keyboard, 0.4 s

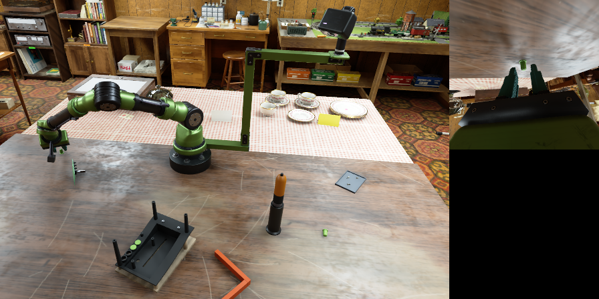R -665 719 1090, -26 77 59, -92 0 -40, 28. Camera 1515, 1 55 84, 100 -2 0

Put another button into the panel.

> f11 w1
